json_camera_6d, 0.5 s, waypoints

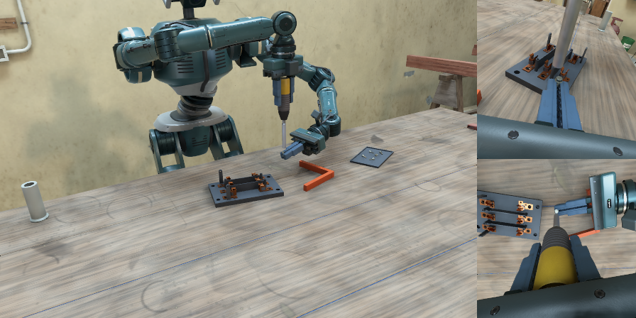R 130 -171 1077, 6 91 40, 81 -28 51, 35. L 146 -13 1159, -78 47 -41, -58 -30 76, 3. Base. Camera 529, -6 -92 -40
{"right": {"position": [0.130, -0.171, 1.077], "rotation": [-0.579, -0.299, 0.759, 0.814, -0.278, 0.511], "gripper": 0.035}, "left": {"position": [0.146, -0.013, 1.159], "rotation": [-0.237, -0.830, -0.505, -0.577, -0.298, 0.760], "gripper": 0.003}, "base": [0.000, 0.000, 0.000]}

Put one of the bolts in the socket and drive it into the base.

{"right": {"position": [0.130, -0.166, 1.087], "rotation": [-0.579, -0.299, 0.759, 0.813, -0.278, 0.511], "gripper": 0.020}, "left": {"position": [0.147, -0.014, 1.160], "rotation": [-0.238, -0.830, -0.505, -0.576, -0.297, 0.761], "gripper": 0.000}, "base": [0.000, 0.000, 0.000]}
